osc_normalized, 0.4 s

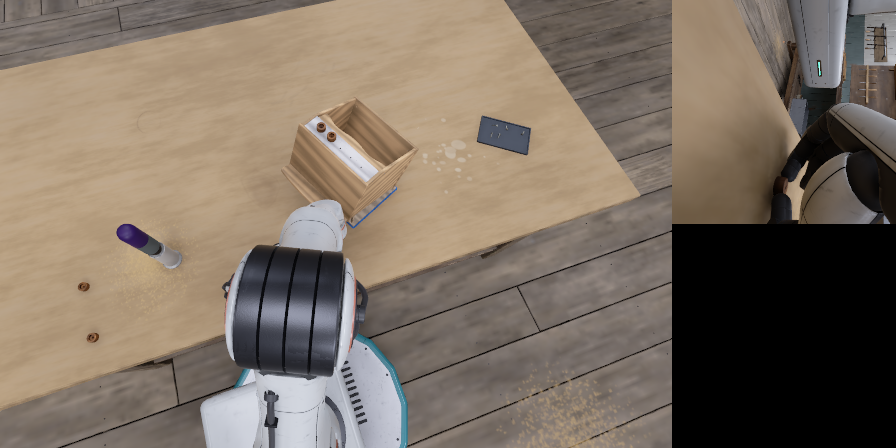R 407 62 6, 38 67 -64, -87 50 0, 6, tips 24 47 154, 25 86 157, 9 62 105, -14 57 94, -30 55 85. Base. Camera 196 -93 838, 32 -13 -94, -32 -95 3

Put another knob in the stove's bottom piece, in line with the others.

[-0.001, 0.001, 0.003, -0.007, 0.007, 0.000, 1.00, 0.001, 0.019, -0.003, 0.004, -0.020, -0.007, 0.001, -0.003, -0.045, 0.001, 0.000, -0.036, 0.007, 0.008, -0.039, 0.000, 0.000, 0.000]
